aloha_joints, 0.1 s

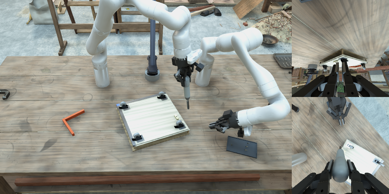R joints 40 34 -18 59 5 78 -6, 426 140 1082, 3 20 -98, 76 -64 -11, 34. L joints -6 56 18 73 -44 94 -25, 532 289 878, -32 -65 -69, 88 -48 4, 8. Camera 1311 -56 1812, -73 1 -69, 1 100 0
[-0.112, 0.981, 0.321, 1.276, -0.768, 1.646, -0.432, 0.09, 0.695, 0.598, -0.320, 1.034, 0.091, 1.353, -0.100, 0.40]

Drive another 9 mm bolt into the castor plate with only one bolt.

[-0.089, 0.944, 0.328, 1.261, -0.694, 1.609, -0.336, 0.11, 0.740, 0.502, -0.317, 1.177, 0.095, 1.340, -0.193, 0.29]
